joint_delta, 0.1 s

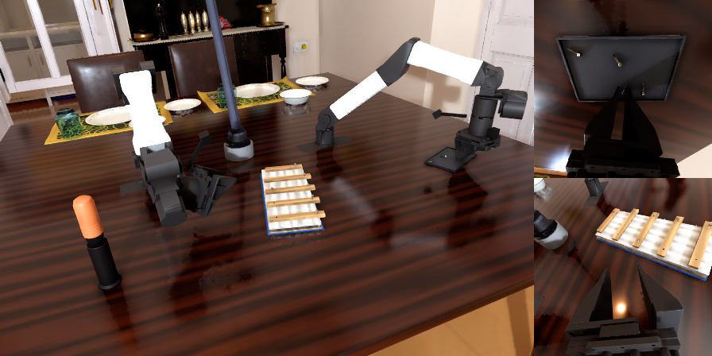R joints 2 28 106 75 35 58, 326 -129 98, -31 81 -50, 94 34 -2, 45. L joints -37 50 56 75 90 -29, 391 579 18, -1 -1 -100, -15 99 -1, 13. Camera 1188 -324 542, -84 29 -46, 36 93 -7

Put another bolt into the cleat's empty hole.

L500503499499501494500
